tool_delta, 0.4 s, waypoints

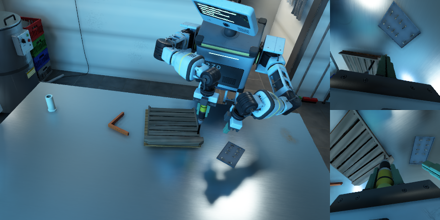R 241 753 932, 0 100 0, 93 0 -36, 32. L 351 789 854, -17 97 20, -16 17 -97, 2. Base. Camera 937, 5 63 78, 100 -7 0

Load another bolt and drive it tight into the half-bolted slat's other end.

R500500457500500496482 L489480513518486459501 B500500500
